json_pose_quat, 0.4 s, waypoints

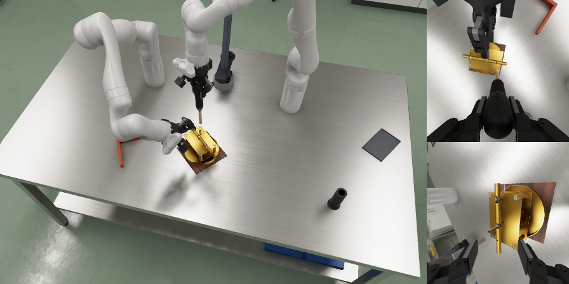R 436 -42 159, -55 37 -75, 56 -50 -66, 60. L 335 -16 307, 1 -2 -100, -50 -87 1, 34. Camera 1139 257 1235, -54 -15 -83, -25 97 -1
{"right": {"position": [0.436, -0.042, 0.159], "rotation": [0.306, -0.846, -0.396, 0.184], "gripper": 0.060}, "left": {"position": [0.335, -0.016, 0.307], "rotation": [0.006, 0.966, -0.258, 0.009], "gripper": 0.034}}

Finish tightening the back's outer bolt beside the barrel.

{"right": {"position": [0.436, -0.041, 0.160], "rotation": [0.306, -0.847, -0.394, 0.183]}, "left": {"position": [0.335, -0.016, 0.305], "rotation": [0.007, 0.966, -0.258, 0.008], "gripper": 0.024}}
